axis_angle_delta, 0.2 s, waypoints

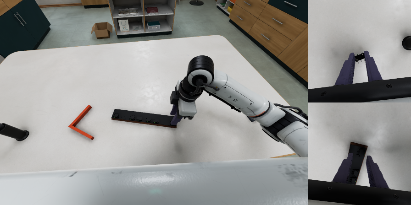R 364 -100 65, 1 12 -99, -100 9 0, 36. L 247 725 63, 27 8 -96, 45 -89 5, 25. Base. Camera 141 -3 522, 56 -3 -83, -5 -100 0

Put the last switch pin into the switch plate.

right position: 0.5 0.5 1.4; rotation: 0.79 -0.14 0.60 15.0; gripper: 3.3
left position: -0.1 -4.8 1.7; rotation: -0.85 0.11 0.52 8.3; gripper: 0.0
base: 0.0 0.0 0.0
